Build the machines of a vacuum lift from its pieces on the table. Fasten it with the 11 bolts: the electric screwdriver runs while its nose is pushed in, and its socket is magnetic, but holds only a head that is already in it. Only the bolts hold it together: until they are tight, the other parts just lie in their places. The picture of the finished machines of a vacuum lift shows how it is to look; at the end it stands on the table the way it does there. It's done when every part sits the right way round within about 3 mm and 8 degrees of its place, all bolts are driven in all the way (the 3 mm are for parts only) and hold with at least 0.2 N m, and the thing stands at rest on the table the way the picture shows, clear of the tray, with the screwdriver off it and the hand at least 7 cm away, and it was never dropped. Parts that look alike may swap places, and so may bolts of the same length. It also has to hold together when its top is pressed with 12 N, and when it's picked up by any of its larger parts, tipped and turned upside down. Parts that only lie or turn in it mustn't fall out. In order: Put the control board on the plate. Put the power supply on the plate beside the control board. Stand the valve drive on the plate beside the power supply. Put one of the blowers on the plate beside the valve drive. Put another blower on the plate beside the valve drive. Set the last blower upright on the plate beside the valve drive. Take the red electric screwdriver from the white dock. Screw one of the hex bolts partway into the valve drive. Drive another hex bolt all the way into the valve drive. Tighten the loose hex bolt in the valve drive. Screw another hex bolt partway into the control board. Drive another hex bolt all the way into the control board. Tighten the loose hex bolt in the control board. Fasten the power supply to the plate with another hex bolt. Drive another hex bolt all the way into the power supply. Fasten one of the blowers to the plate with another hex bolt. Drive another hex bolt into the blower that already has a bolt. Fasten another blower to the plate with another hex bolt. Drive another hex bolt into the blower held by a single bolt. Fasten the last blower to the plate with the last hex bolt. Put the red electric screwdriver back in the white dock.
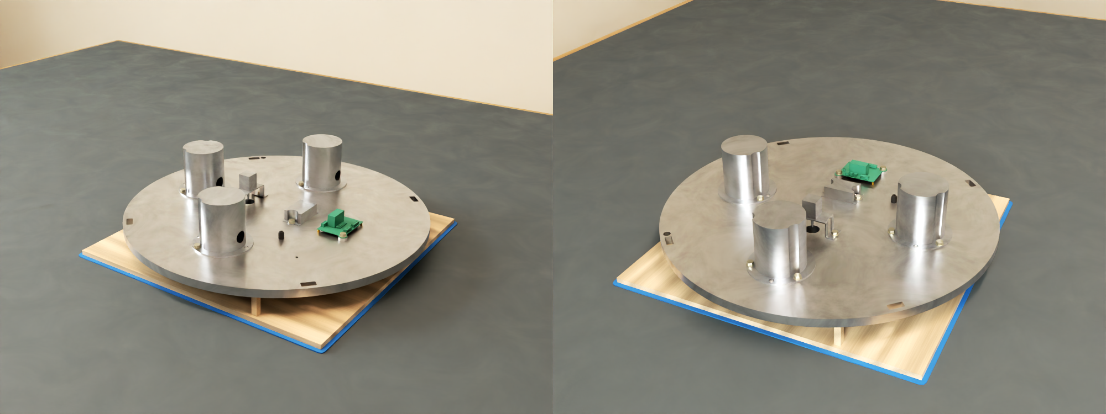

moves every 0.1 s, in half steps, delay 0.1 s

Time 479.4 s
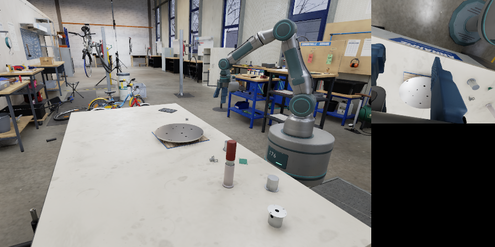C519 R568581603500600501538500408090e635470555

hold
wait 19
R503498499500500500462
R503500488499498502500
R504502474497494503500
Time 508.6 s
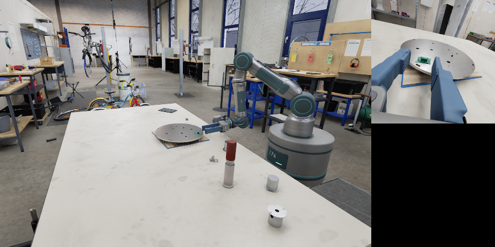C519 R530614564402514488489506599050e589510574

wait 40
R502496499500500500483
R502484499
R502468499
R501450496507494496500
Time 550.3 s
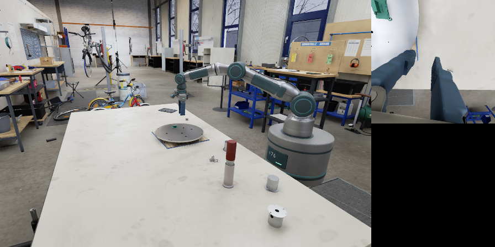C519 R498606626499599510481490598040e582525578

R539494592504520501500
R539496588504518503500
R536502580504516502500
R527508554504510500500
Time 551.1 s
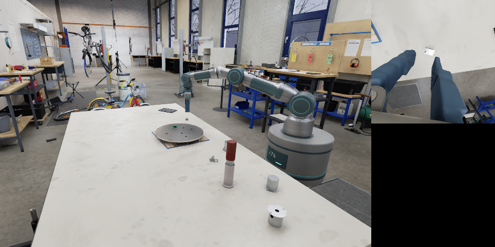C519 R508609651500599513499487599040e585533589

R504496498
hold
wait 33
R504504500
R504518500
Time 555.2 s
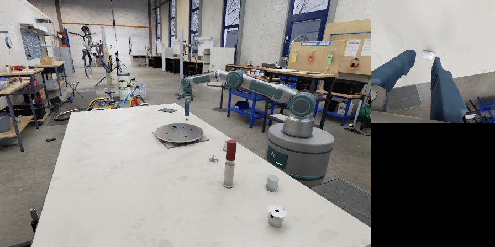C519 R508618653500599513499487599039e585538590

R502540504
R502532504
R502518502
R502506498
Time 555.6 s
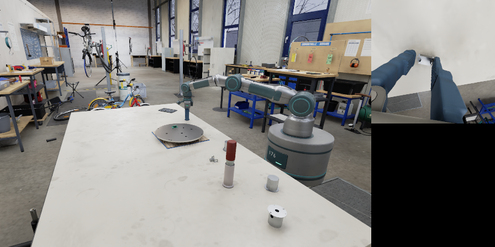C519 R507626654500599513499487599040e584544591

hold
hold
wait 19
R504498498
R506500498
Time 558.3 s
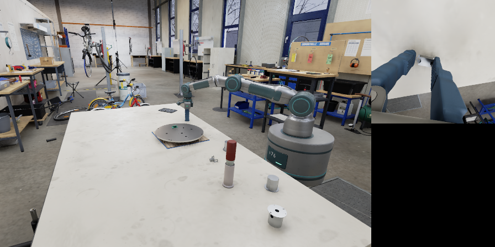C519 R507628654500599513498487599039e584545592

hold
R504498498502500500494
R504498498
R504498498500500500493
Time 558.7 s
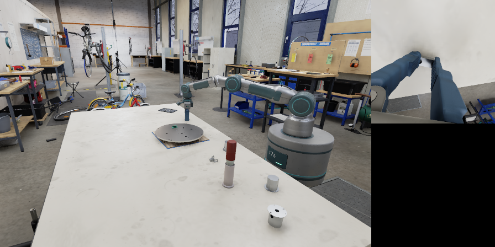C519 R507628654500599514498486599029e583545591

R504498498500500502504
hold
hold
hold
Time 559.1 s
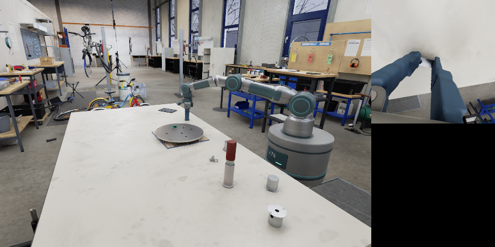C519 R507628654499599514498486599029e584544591

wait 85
R504494498
R504480498
R504462498
R502438494500496498500
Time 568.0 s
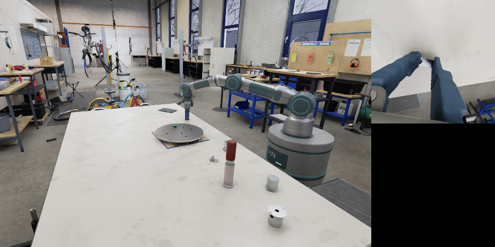C519 R507626654499599514498486599029e584543591

R502424488500486496500
R501438478498466494500
R498462472497448492500
R499486467496440489500
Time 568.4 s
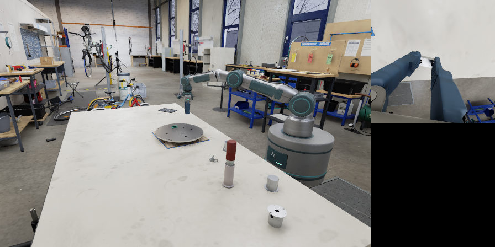C519 R507613650501599513474488596029e584537589

R499494465496438491500
R498496463497440492500
R497494464498440492500
R498498464497438491500
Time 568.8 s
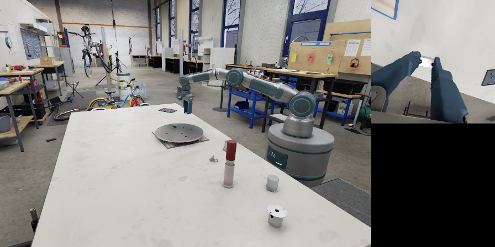C519 R505612644502599511438493578029e583534586

R499496465494438492500
R499496463493438493500
R498496465494440492500
R496496463496440493500
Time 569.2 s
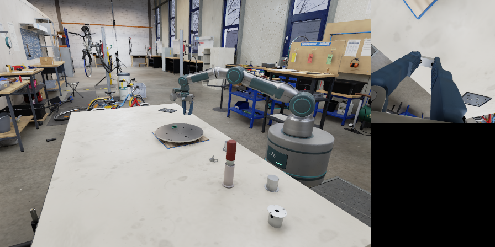C519 R504612637504599509409500542029e582532583

R496496463495438493500
R498494463494438493500
R499496466495438493500
R497496468494438494500
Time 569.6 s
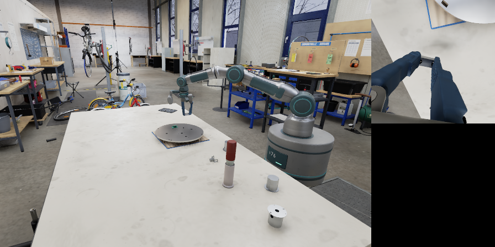C519 R503612629506599508400506497029e581529580

R497496466495438493500
R499496467493438492500
R501494466494438494500
R500496467494440495500
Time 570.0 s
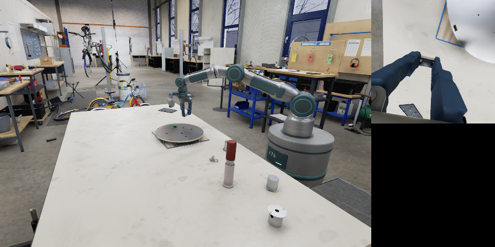C519 R502612622508599508413510452029e580528576

R498496466493440496500
R496498466494438495500
R496496465494438494500
R497496464494438495500
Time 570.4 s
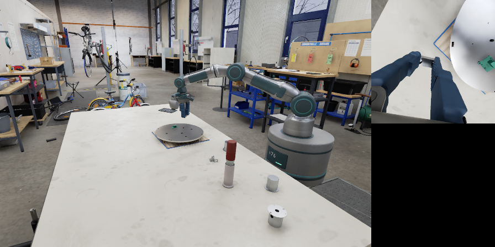C519 R501612614508599507449510415029e580525572

R497498464494438494500
R498496466493438494500
R499494463492438494500
R499494464493438495500
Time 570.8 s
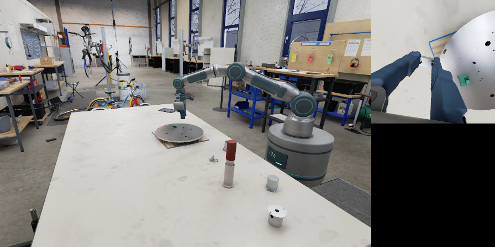C519 R500612608510599506488508401029e579524569

R498498464494438496500
R498500466494438496500
R498498465493438495500
R498496466493438496500
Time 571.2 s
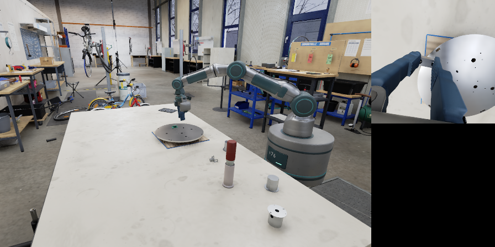C519 R499612600510599506534503406029e578522566

R496496463493440497500
R498496464493440496500
R498496466494438495500
R498496468493438496500
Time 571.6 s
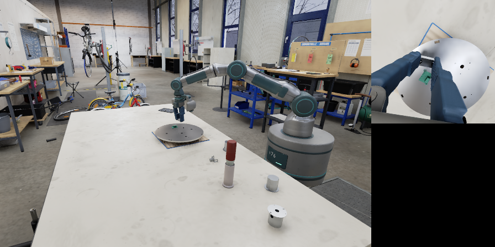C519 R497612593511599506572496431029e577521562

R497498466493438495500
R497498466493438497500
R497496466494438496500
R497496467492438496500
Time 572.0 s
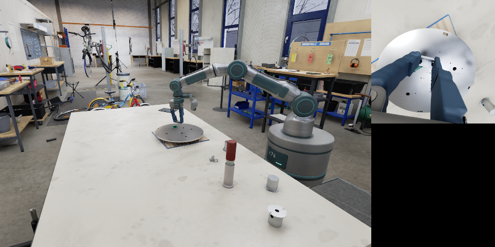C519 R496612586511599506595491472029e577521558

R499498467493438495500
R499500470494438497500
R497500468494440498500
R498508471494446497500
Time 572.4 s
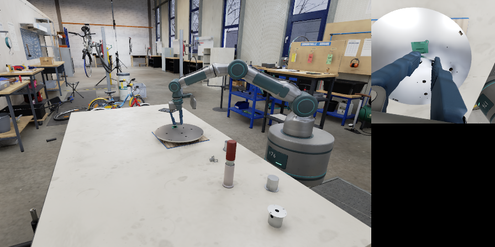C519 R495612579511599507598487518029e576520555

R498514477495456497500
R499520485496474499500
R502522490
R504514495
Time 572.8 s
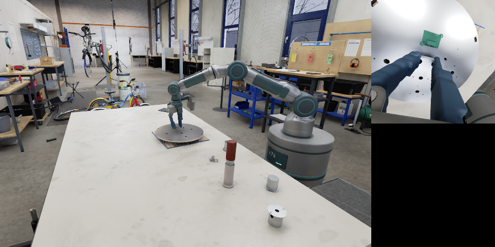C519 R494617575512599507589487544029e575521553

hold
R503496499500498500500
hold
hold
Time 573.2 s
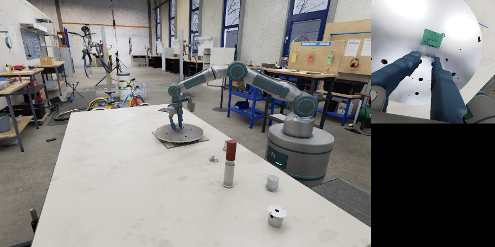C519 R494618575512599507588487545029e575522552

hold
hold
hold
hold
hold
hold
hold
hold
hold
R503496499
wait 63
R502498501499500497500
R502500501500498496500
R502502501
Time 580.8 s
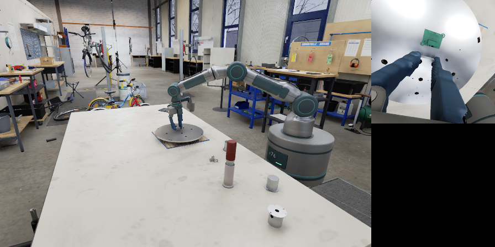C519 R494618575513599506588486545029e574523553

R503502499
R504500500
R504500500
R503500499
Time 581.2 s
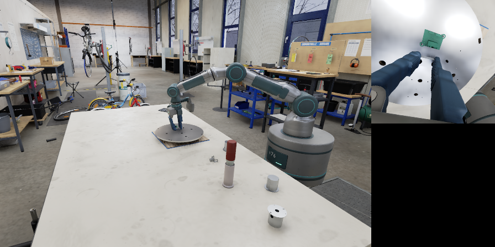C519 R494619575514599507588485545029e574524553

R503502499
hold
R503502499
R503502499
hold
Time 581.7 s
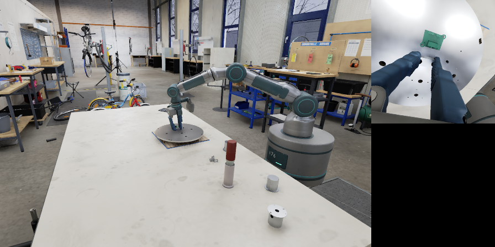C519 R494619575513599507588485545029e574525553

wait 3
R503502499500500500515
R503502499501500498506
hold
R503500499500500500500
hold
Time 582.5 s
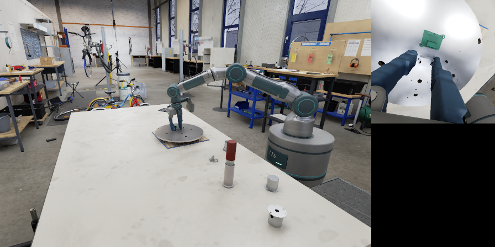C519 R494619576513599507588485545036e573525553

R504494500
R504486500
R504466500
R504444497
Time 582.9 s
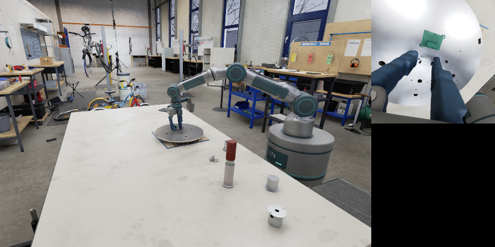C519 R494619575514599506588485545035e574524553

R504440497
R503452499
R503472499
R503488499
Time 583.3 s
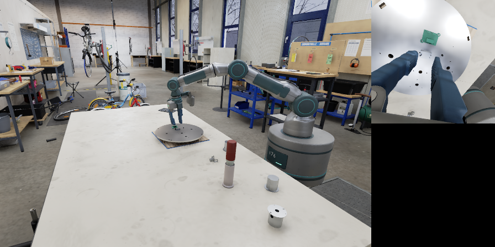C519 R494608575513599507588485545035e576520552

hold
hold
hold
hold
R503496499
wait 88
B500494500
B500483500
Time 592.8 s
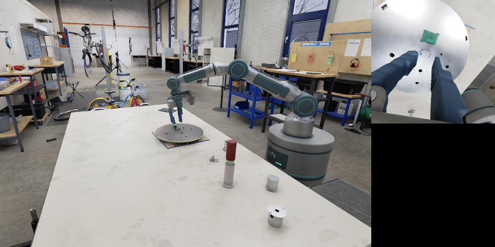C519 R494607575514599507588485545035e576520552

B499474500
B499475500
B500485500
hold
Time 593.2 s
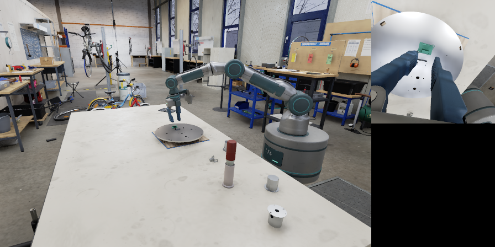C519 R491607584514599506588485545035e573520561

hold
hold
hold
hold
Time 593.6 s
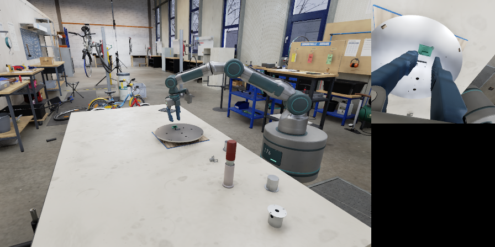C519 R491607584514599507588485545035e572519562

hold
hold
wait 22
R504496497500500500510
R507496486500494500500
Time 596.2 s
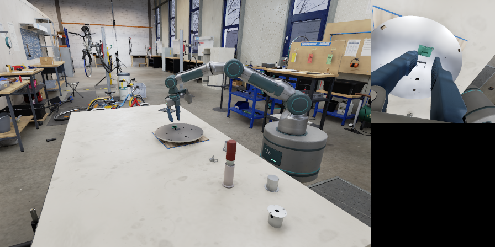C519 R491607585514599507588485545035e572520562

R515496467500488500500
R527496442498478499500
R539494421497470498500
R543494406497464498500
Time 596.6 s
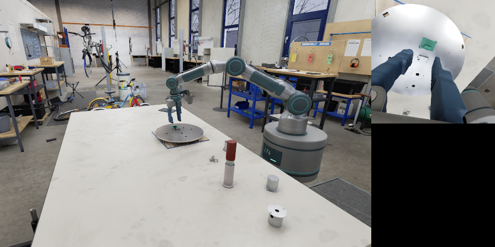C519 R493607578514599507583485553045e574515558

R546496403498462499500
R546498402497462497500
R544496403497462497500
R543494403497462497500
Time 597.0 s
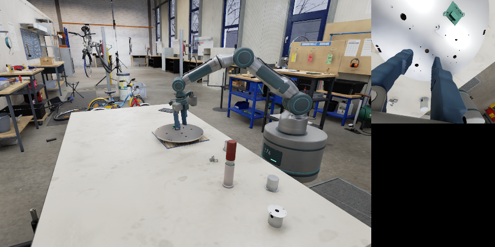C519 R502607558513599509565485574045e581503547

R543492404498462497500
R543492405495462496500
R541496406495462496500
R541496404496464497500
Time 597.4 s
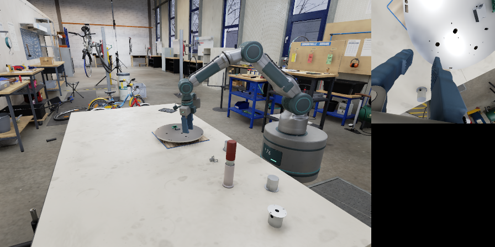C519 R511606537512599511541485590045e586496537

R541496401497464497500
R543494401497462497500
R545496401495462497500
R544496404496462499500
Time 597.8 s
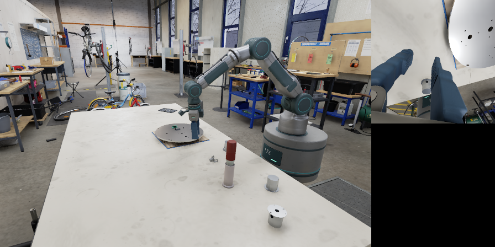C519 R520606513511599513510486599045e593492524

R543498406496462498500
R541496408496464496500
R542496415496466496500
R532506440496476497500
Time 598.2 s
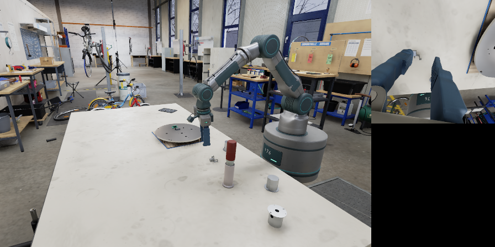C519 R528606495509599513486488598045e597491517

R520518469498486500500
R511516490
hold
hold
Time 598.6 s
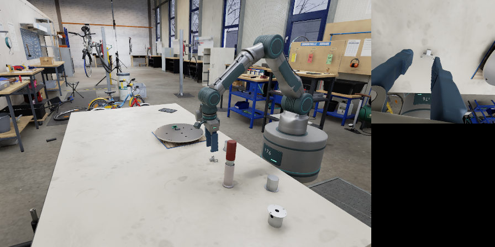C519 R533608487508599514473489596045e598491512

hold
hold
hold
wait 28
R501504504
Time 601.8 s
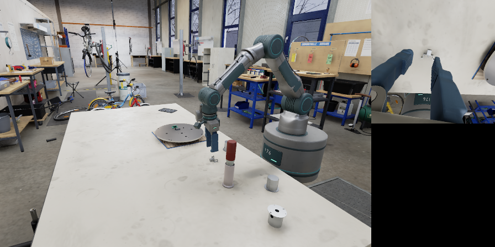C519 R533608487508599513473489596045e599491513

R502518509500498500500
R505536514500496500500
R506548516500494500500
R507550519500494500500
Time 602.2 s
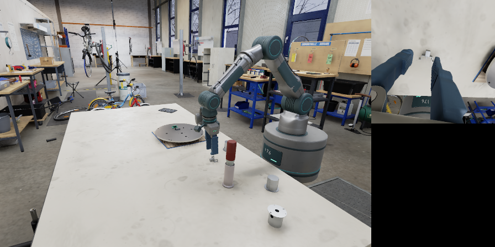C519 R534616489508599514471489595045e596493512

R508546517500494500500
R507538512
R506532508
R503522503
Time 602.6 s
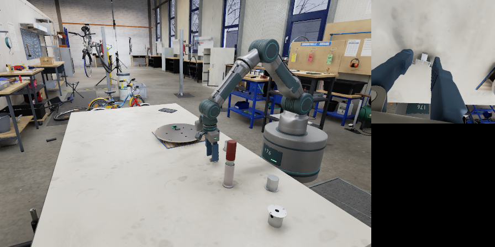C519 R535624491508599514468489594045e594496512

hold
R502500501
hold
hold
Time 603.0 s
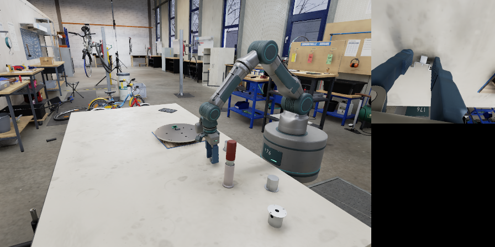C519 R535626492508599514468489594045e592497512

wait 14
R501500498
R501502496
R504504495
hold
hold
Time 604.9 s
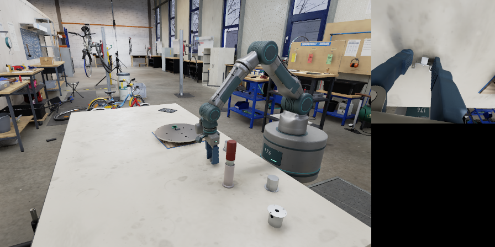C519 R535627491508599514468489594045e592497511

R501498503498500499485
hold
hold
hold
